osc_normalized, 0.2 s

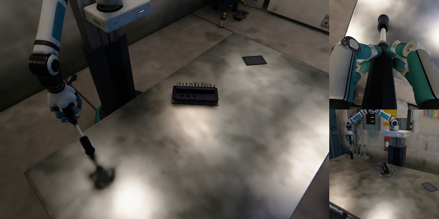R 463 -522 293, 0 0 -100, 91 -42 0, 26, tips 0 -20 143, 15 -6 143, 11 16 143, -15 19 145, -24 -7 145. Base. Camera 1126 -647 973, -46 46 -76, 71 70 -1

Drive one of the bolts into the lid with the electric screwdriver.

[0.000, 0.000, 0.000, 0.000, 0.000, 0.000, 0.85, 0.000, 0.000, 0.000, 0.000, 0.000, 0.000, 0.000, 0.000, 0.000, 0.000, 0.000, 0.000, 0.000, 0.000, 0.000, 0.000, 0.000, 0.000]
